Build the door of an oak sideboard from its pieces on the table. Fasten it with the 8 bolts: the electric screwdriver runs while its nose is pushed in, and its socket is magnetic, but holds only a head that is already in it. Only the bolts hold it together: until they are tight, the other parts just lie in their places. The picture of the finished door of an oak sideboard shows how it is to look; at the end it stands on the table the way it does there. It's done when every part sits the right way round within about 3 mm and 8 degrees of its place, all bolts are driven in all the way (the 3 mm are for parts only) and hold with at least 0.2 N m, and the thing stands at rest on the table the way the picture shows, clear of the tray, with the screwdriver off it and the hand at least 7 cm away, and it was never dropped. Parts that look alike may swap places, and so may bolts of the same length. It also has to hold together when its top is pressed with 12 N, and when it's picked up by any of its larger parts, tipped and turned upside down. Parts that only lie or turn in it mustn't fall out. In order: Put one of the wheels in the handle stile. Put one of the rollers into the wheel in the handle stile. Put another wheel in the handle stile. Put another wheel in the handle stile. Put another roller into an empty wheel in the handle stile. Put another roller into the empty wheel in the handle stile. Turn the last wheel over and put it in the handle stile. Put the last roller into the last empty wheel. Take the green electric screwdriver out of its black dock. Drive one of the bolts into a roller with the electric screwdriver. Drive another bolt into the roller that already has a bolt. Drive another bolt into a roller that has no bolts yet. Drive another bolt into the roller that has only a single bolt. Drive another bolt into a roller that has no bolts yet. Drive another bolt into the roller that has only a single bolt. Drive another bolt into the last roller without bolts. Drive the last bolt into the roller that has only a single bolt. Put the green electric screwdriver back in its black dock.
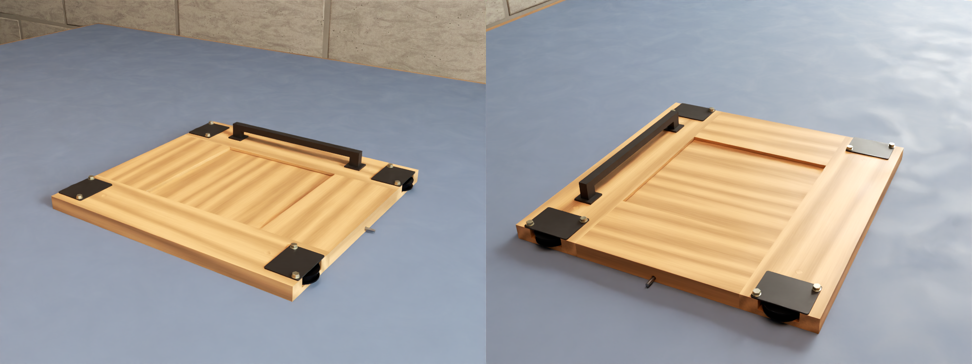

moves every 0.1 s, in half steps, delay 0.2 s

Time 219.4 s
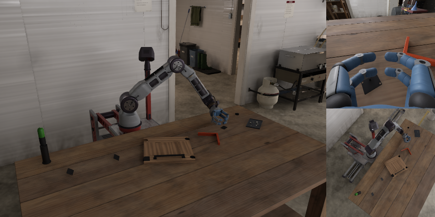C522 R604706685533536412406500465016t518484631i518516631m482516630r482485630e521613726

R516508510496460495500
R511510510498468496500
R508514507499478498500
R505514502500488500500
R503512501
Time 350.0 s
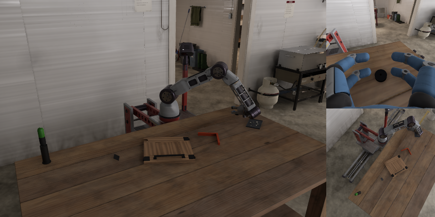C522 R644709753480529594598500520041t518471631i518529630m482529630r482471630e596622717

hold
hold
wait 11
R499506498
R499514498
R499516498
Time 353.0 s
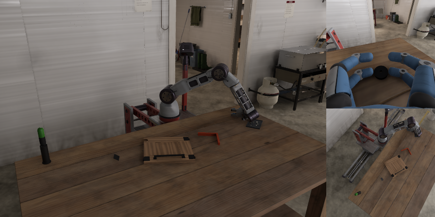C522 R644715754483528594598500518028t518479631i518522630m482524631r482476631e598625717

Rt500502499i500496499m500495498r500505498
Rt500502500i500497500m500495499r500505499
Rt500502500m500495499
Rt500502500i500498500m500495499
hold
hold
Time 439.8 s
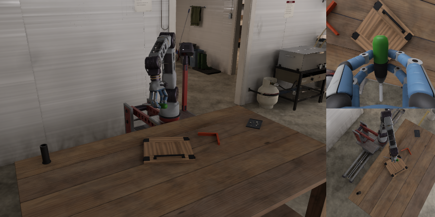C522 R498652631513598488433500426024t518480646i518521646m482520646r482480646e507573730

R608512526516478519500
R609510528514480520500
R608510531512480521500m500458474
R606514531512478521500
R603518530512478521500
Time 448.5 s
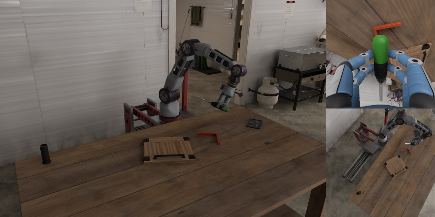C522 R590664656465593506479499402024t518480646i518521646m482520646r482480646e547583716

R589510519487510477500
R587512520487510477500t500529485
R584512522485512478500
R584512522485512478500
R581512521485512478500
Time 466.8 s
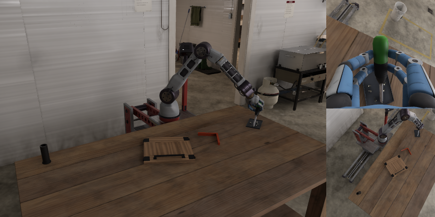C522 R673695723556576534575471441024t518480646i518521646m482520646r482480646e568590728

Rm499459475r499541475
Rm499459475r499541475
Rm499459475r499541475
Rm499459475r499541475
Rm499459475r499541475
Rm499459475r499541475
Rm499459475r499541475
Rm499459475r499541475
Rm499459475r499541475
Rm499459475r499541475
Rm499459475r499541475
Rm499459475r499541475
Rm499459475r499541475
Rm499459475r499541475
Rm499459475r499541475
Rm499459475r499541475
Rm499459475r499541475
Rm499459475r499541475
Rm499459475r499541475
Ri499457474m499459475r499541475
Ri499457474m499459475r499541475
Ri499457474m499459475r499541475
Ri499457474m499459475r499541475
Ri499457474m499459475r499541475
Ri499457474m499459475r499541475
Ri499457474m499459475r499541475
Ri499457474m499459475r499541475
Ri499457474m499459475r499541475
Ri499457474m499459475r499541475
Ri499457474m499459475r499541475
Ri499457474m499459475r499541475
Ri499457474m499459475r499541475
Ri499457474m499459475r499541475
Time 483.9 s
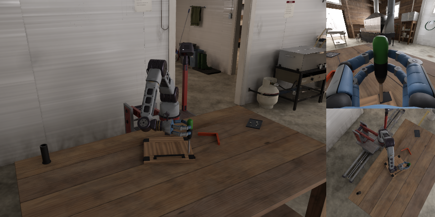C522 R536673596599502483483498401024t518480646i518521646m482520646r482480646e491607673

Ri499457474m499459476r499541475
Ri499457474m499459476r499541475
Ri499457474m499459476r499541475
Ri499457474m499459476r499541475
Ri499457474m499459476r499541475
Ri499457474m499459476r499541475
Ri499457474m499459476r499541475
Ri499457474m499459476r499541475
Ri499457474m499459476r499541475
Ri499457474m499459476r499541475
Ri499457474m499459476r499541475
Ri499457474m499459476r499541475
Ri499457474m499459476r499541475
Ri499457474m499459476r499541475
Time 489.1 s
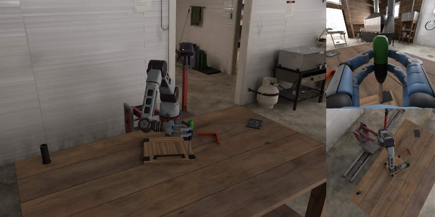C522 R537675596599502483483498401024t519480646i518521646m482520646r482480646e491607672

R500504500i499457474m499459476r499541475
Ri499457474m499459476r499541475
R498502501i499457474m499459476r499541475
R498502501i499457474m499459476r499541475
R500504500i499457474m499459476r499541475
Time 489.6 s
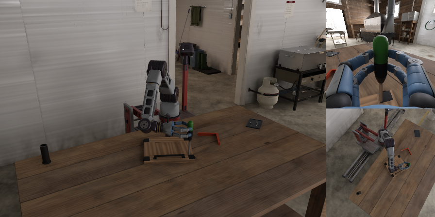C522 R537676596599502483483498401024t519480646i518521646m482520646r482480646e491608672

Ri499457474m499459476r499541475
R500502500i499457474m499459476r499541475
R500500500i499457474m499459476r499541475
Ri499457474m499459476r499541475
Rm499459476r499541475
Rm499459476r499541475
Rr499541475
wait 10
Rt499529485
hold
hold
hold
R500500500
hold
hold
hold
hold
hold
hold
hold
hold
Rt501530485
hold
hold
hold
hold
hold
hold
hold
R500496500
hold
R500496500
hold
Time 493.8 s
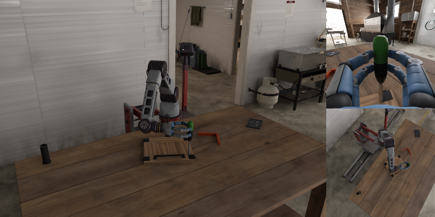C522 R537676596599502483483498401024t519480646i518521646m482520646r482480646e491608672

hold
R500500500
R502502499
R502504499
hold
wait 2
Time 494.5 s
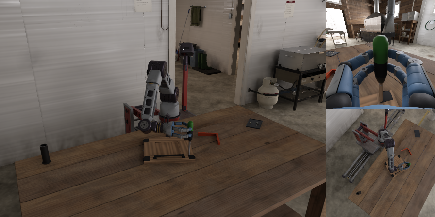C522 R537676596599502483483498401024t519480646i518521646m482520646r482480646e491608672

hold
Rt499530485
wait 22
Rt501530485
hold
hold
hold
R500498500
R500496500
R498496501
R498498501
R498500501
hold
R500502500
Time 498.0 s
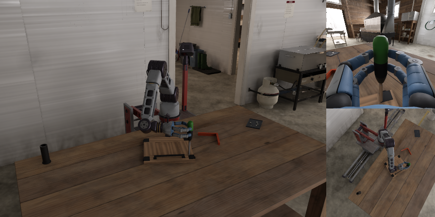C522 R537676596599502483483498401024t519480646i518521646m482520646r482480646e491608672

R500504500
hold
Rt499530485
hold
hold
hold
Rt500530485
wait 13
Rm500460476
hold
hold
hold
hold
hold
hold
hold
hold
hold
hold
hold
hold
Ri500457473
hold
R499506498
R501510497
R501510497
hold
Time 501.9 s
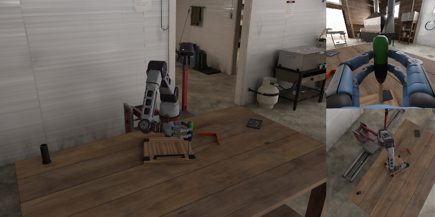C522 R537676596599501483483498401024t518480646i518521646m482520646r482480646e491608671

R500506500
hold
R500506500
hold
R500506500
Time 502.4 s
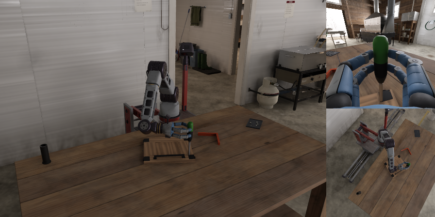C522 R537677596599501483483498401024t518480646i518521646m482520646r482480646e491609671

hold
hold
R500506500
hold
hold
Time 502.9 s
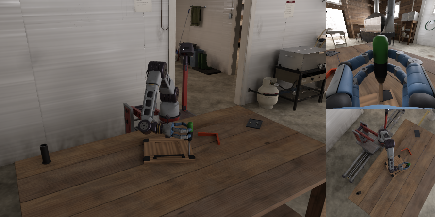C522 R537677596599501483483498401024t518480646i518521646m482520646r482480646e491609671

R500506500
hold
R502506499
hold
hold
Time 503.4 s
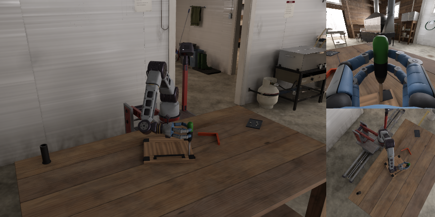C522 R537677596599501483483498401024t518480646i518521646m482520646r482480646e491609671

R500506500
hold
R500506500
hold
R500506500
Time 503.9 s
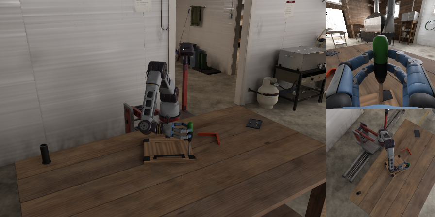C522 R537677596599501483483498401024t518480646i518521646m482520646r482480646e491609671

Rm500460477
hold
R500506500
hold
R500508500
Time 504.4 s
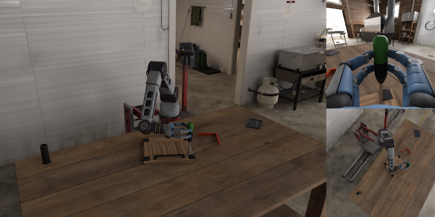C522 R537678596599501483483498401024t518480646i518521646m482520646r482480646e491609671

hold
hold
hold
Rt500528486m500457474r500539477
Ri500455472
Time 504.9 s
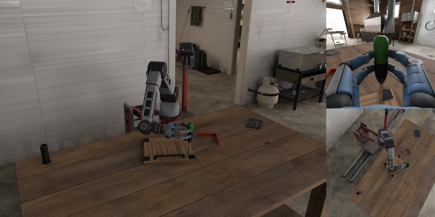C522 R537678596599501484484498401024t518481645i518522647m482521647r482481645e491609670

hold
hold
Rm500458475
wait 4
Rm500458474
hold
Ri500455471
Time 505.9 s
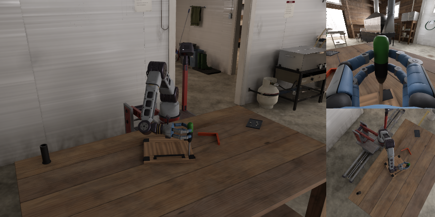C522 R537678596599501483483498401024t518481645i518522646m482521646r482480645e491609671

hold
Ri500456472m500458475r500540477
hold
hold
Ri500456472
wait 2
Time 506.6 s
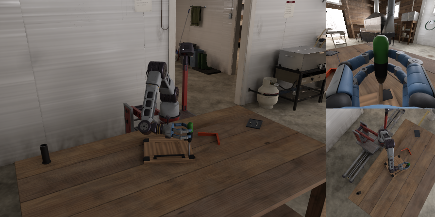C522 R537678596599501483483498401024t518481646i518521646m482520646r482480645e491609671

Rr500540477
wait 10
Rr500540478
hold
hold
Rr500540477
hold
hold
hold
hold
hold
hold
hold
R504502498501500502500
R513498498502500508500
R523496498503500516500
R534498497505500524500
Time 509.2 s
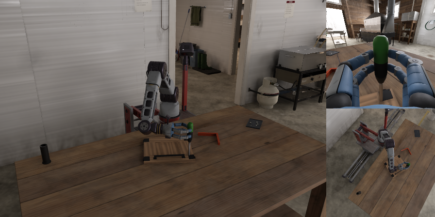C522 R537678596599502483483498401024t518481646i518521646m482520646r482480645e491609671

R542500495504500531500r500540478
R547504495505500533500
R543504493506502531500
R539506493505502529500
R534506493503500525500
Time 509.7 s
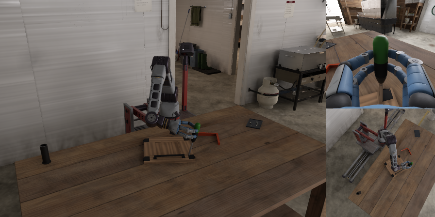C522 R546678595596525484484498401024t518480646i518521646m482520646r482480645e498601676

R529502495503500521500
R521496497502500514500
R517488499r500540477
R513484498499500503500m500459475
R510478497
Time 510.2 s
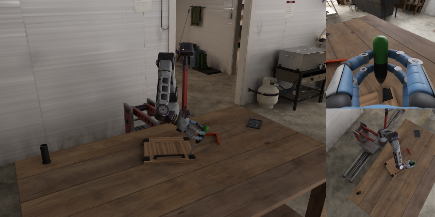C522 R554680593588544485484498401024t518480646i518521646m482520646r482479646e505597680

R508480498
R504488500
hold
R500498500
Ri500457473
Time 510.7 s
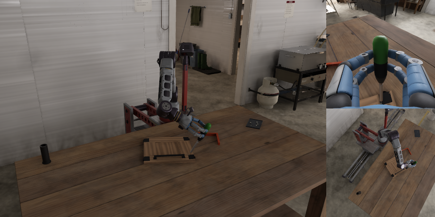C522 R557676593587546485484498401024t518480646i518521646m482520646r482479646e507595682

hold
R500498500501500502500
hold
hold
hold
hold
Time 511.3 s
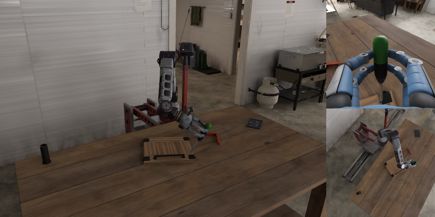C522 R557675593587547485484498401024t518480646i518521646m482520646r482479646e507595682

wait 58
Ri500457474
hold
hold
hold
hold
hold
hold
hold
hold
hold
hold
hold
hold
hold
hold
hold
hold
hold
hold
hold
hold
hold
hold
hold
hold
hold
hold
hold
hold
hold
hold
hold
hold
hold
hold
hold
hold
hold
hold
hold
hold
hold
hold
hold
hold
hold
hold
hold
hold
Rm500459474
hold
hold
Rm500459475r500541477
hold
hold
hold
hold
hold
hold
hold
hold
Rt500530485
hold
hold
hold
hold
hold
hold
hold
hold
hold
hold
hold
hold
hold
hold
hold
hold
hold
hold
hold
hold
R505496506500498500500
R515492517498494501500
R529490533496490502500
R540492547497484504500
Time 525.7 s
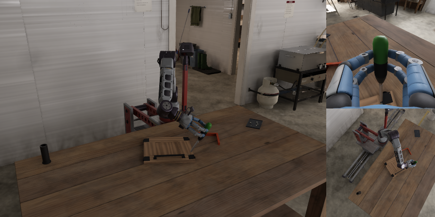C522 R558675594587547486485498401024t518480646i518521646m482520646r482479646e507595682

R552496562495480504500
R560498571493476503500
R564500578493474503500
R565498580494472505500
R564496583493472503500
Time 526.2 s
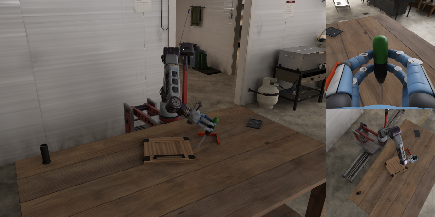C522 R571674610587549499503493400024t518480646i518521646m482520646r482479646e512591688

R559498582493472503500
R556502584493472503500
R555504587492472502500
R555506587492470502500
R555504587492470502500
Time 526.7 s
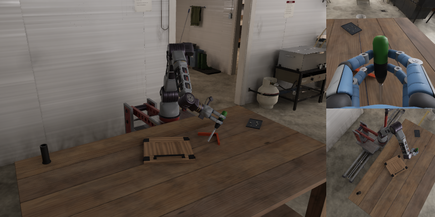C522 R586674630584553516526487404024t518480646i518521646m482520646r482479646e520586696

R555504587491470500500
R553502588489470501500
R553504588491468500500
R551506589490468498500
R549508588490468498500
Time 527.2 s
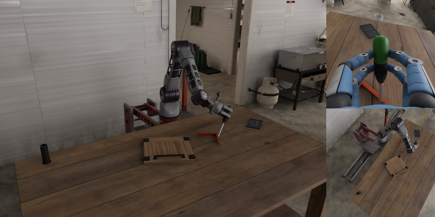C522 R601676654576556533551479417024t518480646i518520646m482520646r482479646e528583704

R547506589490466498500r500541476
R545508589489466496500
R544506588491466495500
R542506584491466495500
R543508581490466494500
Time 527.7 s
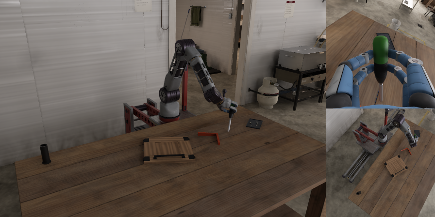C522 R616678681563558551575470441024t518480646i518520646m482520646r482479646e535582710

R543508581490466494500
R543510577492466493500
R540510574492464493500
R537512573492464493500
R536512571494466492500
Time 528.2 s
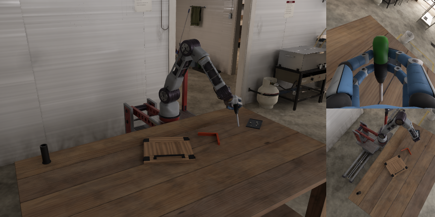C522 R627681703548560564588462471024t518480646i518520646m482520646r482479646e545583715

R536514567494466492500
R536514562495466489500
R537514558495466489500
R535514550496468491500
R533516542497470493500
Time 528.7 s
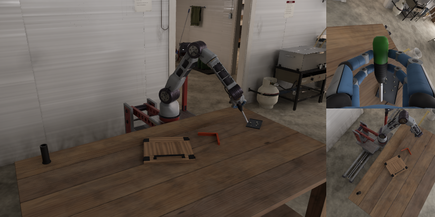C522 R637685722530561573589454503024t518480646i518520646m482520646r482479646e556587718

R531518532498474492500
R526520523498480492500
R521520512499488494500i500458475
R516520501499494498500
R509516496
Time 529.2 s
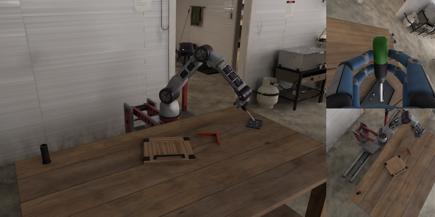C522 R645690731516562577582448525024t518480646i518520646m482520646r482479646e568593719

hold
R499500498
hold
hold
hold
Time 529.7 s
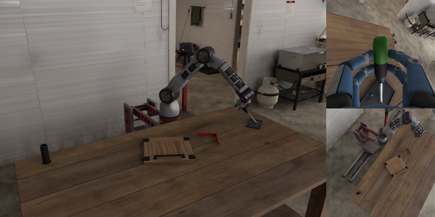C522 R646693731514562577581448526024t518480646i518520646m482520646r482479646e572596718

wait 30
R504500500500502500500
R510502497499504498500
R511504495
R508504494500502500500
R506502495
R503500496
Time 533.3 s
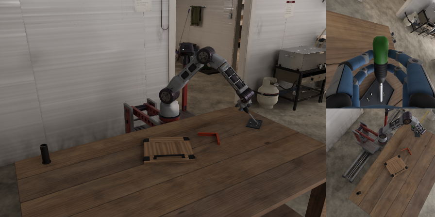C522 R648693730516562577581448525024t518480646i518520646m482520646r482479646e572596717

R501502497
R501504497
R497502490500492500500
R493500481500482500500
R491500476500476500500
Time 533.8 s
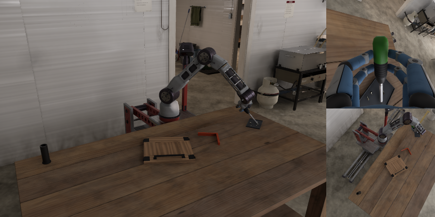C522 R649695729516562577582448525024t518480646i518520646m482520646r482479646e573597717

R491500476500476500500
R491500476500476500500
R493502477500474500500
R495500476500474500500
R497500475501476502500
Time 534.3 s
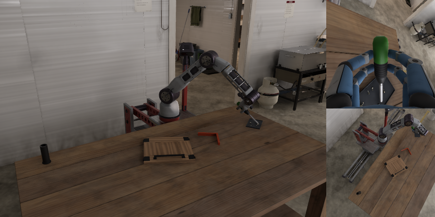C522 R646695723501562578575448540024t518480646i518520646m482520646r482479646e577603713

R499498483501484502500
R499500494
hold
hold
hold
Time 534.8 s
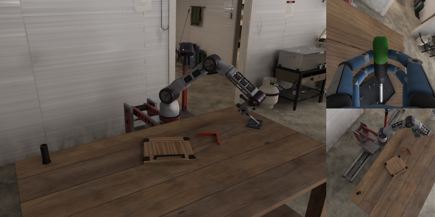C522 R645695718488562577567448552024t518480646i518520646m482520646r482479646e581608710

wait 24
Rt500531484
hold
Rt500530484
hold
hold
